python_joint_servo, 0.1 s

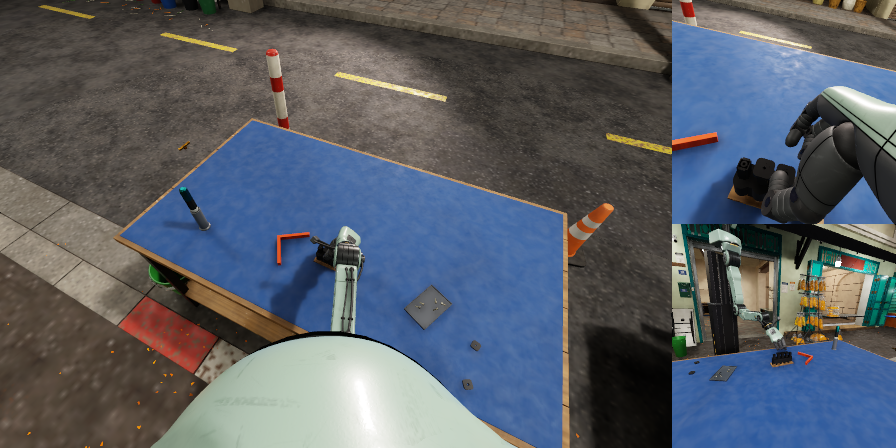R joints 10 7 87 4 -50 33, 668 -51 116, 25 36 -90, 81 -59 -1, 22, tips 22 28 128, 23 85 131, 8 52 89, -14 48 79. Torso joints 777. Base. Camera 105 -7 989, 61 -6 -79, -10 -100 0
arm.servo_j([0.177, 0.117, 1.516, 0.070, -0.877, 0.584])
arm.gripper.move(0.022)
arm.move_thumb(0.022, 0.028, 0.128)
arm.move_index(0.023, 0.085, 0.131)
arm.move_middle(0.008, 0.052, 0.089)
arm.move_ring(-0.014, 0.048, 0.079)
torso.move(0.777)
base.move(0.000, 0.000, 0.000)

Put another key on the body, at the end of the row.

arm.servo_j([0.209, 0.061, 1.615, -0.018, -0.926, 0.712])
arm.move_thumb(0.022, 0.027, 0.128)
arm.move_middle(0.008, 0.053, 0.089)
arm.move_ring(-0.013, 0.048, 0.080)
